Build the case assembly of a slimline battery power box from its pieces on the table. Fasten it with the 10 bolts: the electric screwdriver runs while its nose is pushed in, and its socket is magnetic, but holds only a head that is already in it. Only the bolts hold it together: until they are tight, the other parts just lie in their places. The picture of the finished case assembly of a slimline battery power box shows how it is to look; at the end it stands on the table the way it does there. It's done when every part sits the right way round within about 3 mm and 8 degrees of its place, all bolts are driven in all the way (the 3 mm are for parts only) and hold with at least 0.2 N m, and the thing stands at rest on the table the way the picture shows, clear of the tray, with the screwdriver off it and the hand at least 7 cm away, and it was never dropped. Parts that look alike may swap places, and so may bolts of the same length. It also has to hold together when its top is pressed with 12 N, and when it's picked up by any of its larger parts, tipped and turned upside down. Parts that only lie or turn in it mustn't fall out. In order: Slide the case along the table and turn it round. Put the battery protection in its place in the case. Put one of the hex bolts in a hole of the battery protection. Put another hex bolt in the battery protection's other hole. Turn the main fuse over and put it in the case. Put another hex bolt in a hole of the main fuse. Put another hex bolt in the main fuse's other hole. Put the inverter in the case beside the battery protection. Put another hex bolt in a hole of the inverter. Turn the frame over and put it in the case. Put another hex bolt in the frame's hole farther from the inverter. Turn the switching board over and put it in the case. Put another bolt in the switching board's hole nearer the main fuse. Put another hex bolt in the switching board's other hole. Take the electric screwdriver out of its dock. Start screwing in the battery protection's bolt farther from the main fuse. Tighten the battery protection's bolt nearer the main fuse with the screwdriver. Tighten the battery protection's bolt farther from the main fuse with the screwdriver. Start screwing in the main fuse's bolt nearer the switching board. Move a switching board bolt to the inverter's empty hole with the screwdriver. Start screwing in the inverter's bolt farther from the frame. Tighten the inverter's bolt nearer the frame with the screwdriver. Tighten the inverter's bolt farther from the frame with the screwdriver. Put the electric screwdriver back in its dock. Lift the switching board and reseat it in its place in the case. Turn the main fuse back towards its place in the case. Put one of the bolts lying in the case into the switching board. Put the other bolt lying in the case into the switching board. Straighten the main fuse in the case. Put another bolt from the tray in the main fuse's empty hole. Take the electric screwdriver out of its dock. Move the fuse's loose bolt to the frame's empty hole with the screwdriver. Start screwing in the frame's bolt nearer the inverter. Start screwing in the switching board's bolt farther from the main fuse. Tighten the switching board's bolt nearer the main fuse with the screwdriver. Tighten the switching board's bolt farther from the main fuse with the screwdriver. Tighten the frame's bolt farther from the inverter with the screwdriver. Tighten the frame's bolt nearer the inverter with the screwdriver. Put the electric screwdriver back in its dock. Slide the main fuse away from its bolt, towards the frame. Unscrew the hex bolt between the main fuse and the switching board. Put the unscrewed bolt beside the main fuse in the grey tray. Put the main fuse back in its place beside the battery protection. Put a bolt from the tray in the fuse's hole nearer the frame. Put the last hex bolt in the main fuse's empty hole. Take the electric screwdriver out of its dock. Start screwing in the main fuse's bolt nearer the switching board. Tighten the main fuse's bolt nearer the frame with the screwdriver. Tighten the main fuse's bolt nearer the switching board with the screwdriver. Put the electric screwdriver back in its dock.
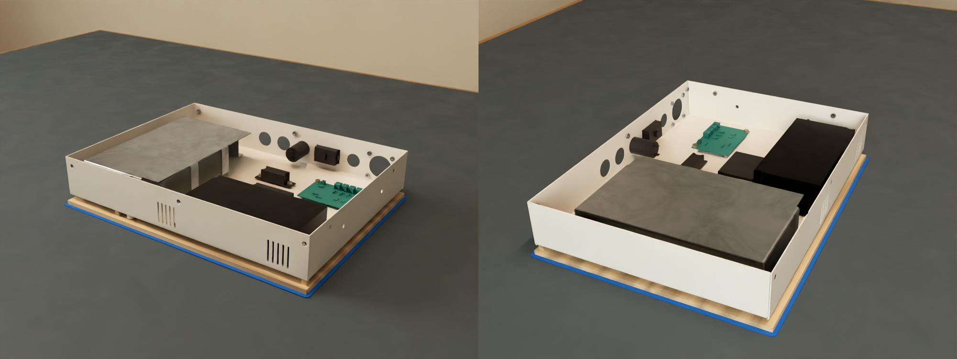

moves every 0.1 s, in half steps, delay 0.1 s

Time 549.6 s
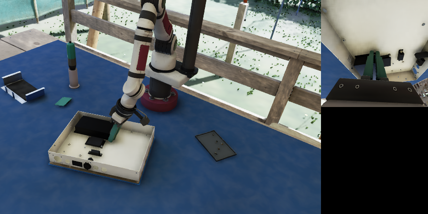C536 R473690455471595505456491411006

R500506500
R500506500
hold
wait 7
R500504500
R500502500
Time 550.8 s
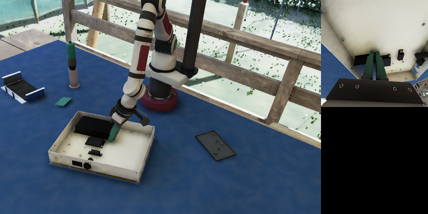C536 R473690455470595505456491411006

R500500500
hold
R502502501
R502504501
R500506500
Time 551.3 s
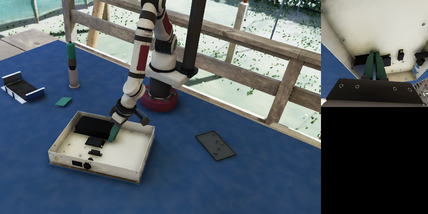C536 R473690455470595505456491411006

hold
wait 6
R500504500
R500502500
R500500500
R502500501
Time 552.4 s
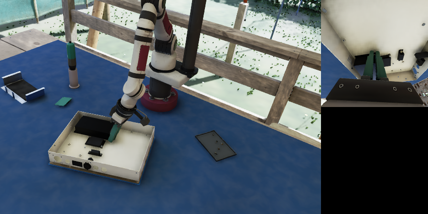C536 R473690455470595505456491411006

hold
R502504501
hold
hold
hold
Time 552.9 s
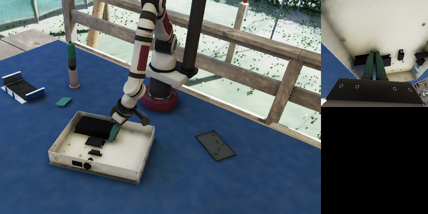C536 R473690455470595505456491411006

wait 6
R500502500
R500500500
R502498501
R502500501
R502504501
hold
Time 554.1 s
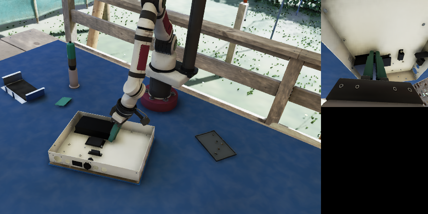C536 R473690455470595505456491411006

R500504500
hold
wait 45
R498502499
R500502497
R501500498
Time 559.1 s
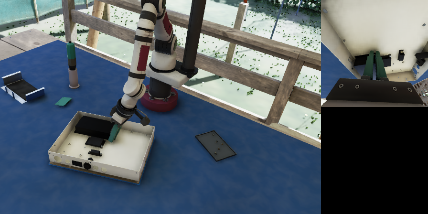C536 R474690455470595505456491411006

hold
R501500498498500499515
R501500498498500499504
hold
R500500500500500500500
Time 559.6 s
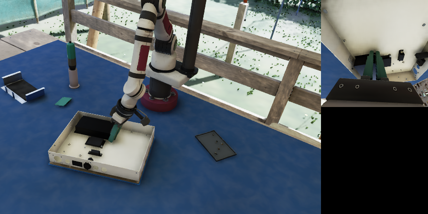C536 R474690455470595505456491411013

hold
hold
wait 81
R504488498
R510470497
R510464497
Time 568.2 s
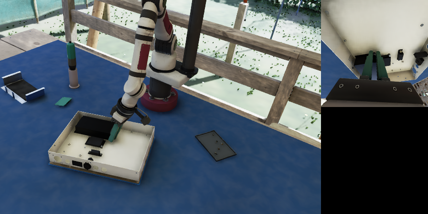C536 R474688454470595505456491411010

R504466498500502500500
R492472497500508500500
R476478495500514500505
R456480495499522502500
R441478496499530502510
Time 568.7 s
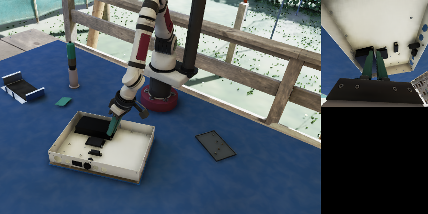C536 R472680454471595506449490415013

R433480501499534502500
R428484507498534503510
R424486509498534503500
R422488512497536500505
R422488515497536500500
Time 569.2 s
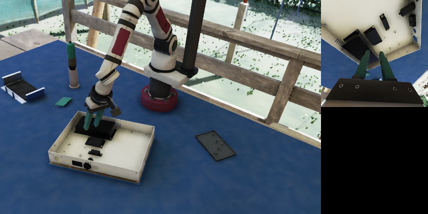C536 R453675455474596514425489435035

R423486518496536502500
R424486524496536502500
R426488530497536500500
R428490534496536499500
R427490536496536499500
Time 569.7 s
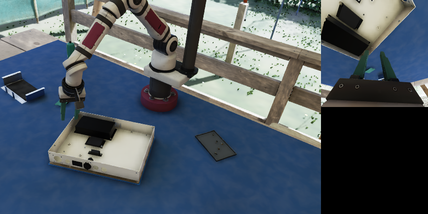C536 R433672461481596518407488464035

R428494541494534501500
R430498545493534500500
R431500551493536500500
R433506555494536498500
R433508558494534498500
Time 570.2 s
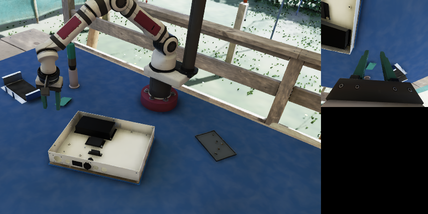C536 R414671473489598517401489497035

R434508561493534500500
R436508565490536500500
R439510567491534499500
R442510569491534499500
R444506573492534501500
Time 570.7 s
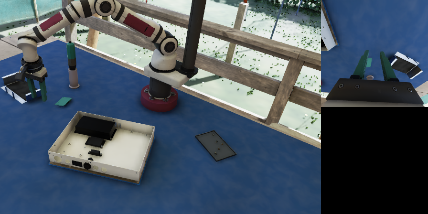C536 R397673490497599511405494530035

R449506577492534501500
R451508581490534500500
R459510574492530501500
R467510565493524503500
R479514546494516501500
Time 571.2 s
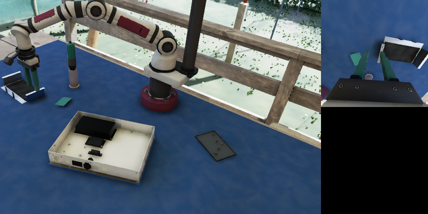C536 R385675510500600503418498557035

R488516526497510500500
R495514511
hold
R500500500
hold
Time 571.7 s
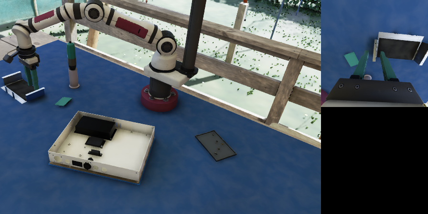C536 R383678516500600500422499562035

hold
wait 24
R499508502
R498524503
R498534503
R499538502
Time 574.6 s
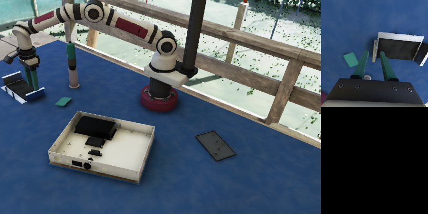C536 R382680516499600501422499562035

R499534502500500503500
R502530501
R502518501
R500508500
hold
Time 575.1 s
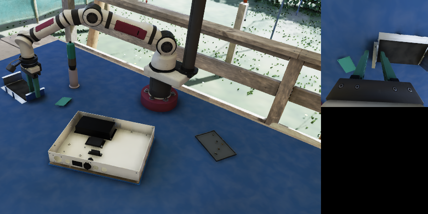C536 R382689516499600501422499562035

hold
R500500500500500500465
hold
hold
hold
hold
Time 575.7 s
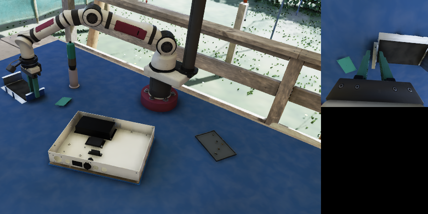C536 R382689516499600501422498562018

hold
hold
hold
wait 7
R504500505500492497500
R506500509500486497500
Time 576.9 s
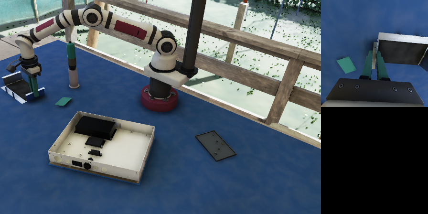C536 R382689516498600501422498562010

R509500511498482499500
R509500511498480499500
R508500513501480498500
R507500515501480498500
R507500515500480497500
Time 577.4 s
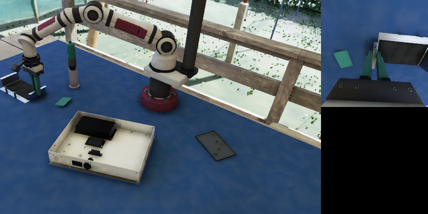C536 R384689519498600501414498550010

R506500512500480497500
R506500512500480497500
R507500515500480497500
R505500514501480498500
R505500514501480498500
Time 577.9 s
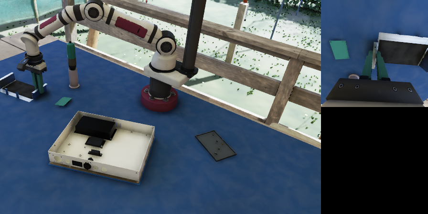C536 R385689523498600500406498535010

R504500515501480498500
R504500515500482497500
R504500515500482497500
R504500515501480498500
R503500512501478498500
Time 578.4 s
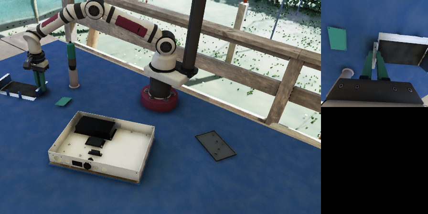C536 R386689527498600500402498519010

R503500512501480498500
R502500514501482498500
R501502516501482498500
R501502516501482498500
R501500516500480497500
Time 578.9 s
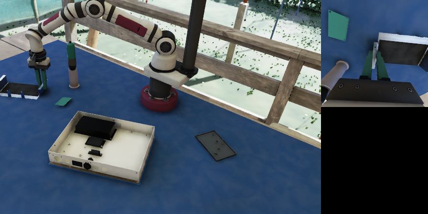C536 R386689531498600500400498502010

R499500514500480497500
R498500513501480498500
R498500513501480498500
R497500515501480498500
R497500515501480498500
